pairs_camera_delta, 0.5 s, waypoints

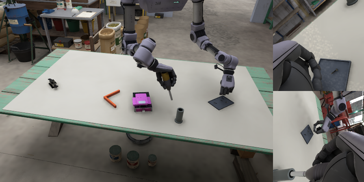R 171 -31 1070, 32 93 20, 84 -38 40, 24, tips 14 25 124, 22 64 125, 5 64 125, -12 59 122, -31 59 109. L 561 23 1310, -2 81 59, 27 -56 78, 0, tips 16 -39 104, 21 -49 105, 5 -44 71, -11 -40 63, -27 -38 56. Base. Camera 827, 1 -82 -58

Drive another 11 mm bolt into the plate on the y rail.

R: position x=-1 y=-1 z=-1 rotation rx=+0.0 ry=+0.0 rz=+0.1 grip=-15 thumb thumb_x=+4 thumb_y=+39 thumb_z=-16 index index_x=-2 index_y=-21 index_z=-8 middle middle_x=+0 middle_y=-16 middle_z=-8 ring ring_x=+0 ring_y=+0 ring_z=+0 little little_x=+0 little_y=+0 little_z=+0 | L: position x=+29 y=+14 z=+9 rotation rx=-0.3 ry=-7.0 rz=-5.3 grip=+1 thumb thumb_x=-1 thumb_y=+4 thumb_z=+5 index index_x=+1 index_y=-9 index_z=+5 middle middle_x=+0 middle_y=+0 middle_z=+3 ring ring_x=+0 ring_y=+0 ring_z=+2 little little_x=+0 little_y=+0 little_z=+3 | base forward=+0 left=+0 turn_left=+0.0
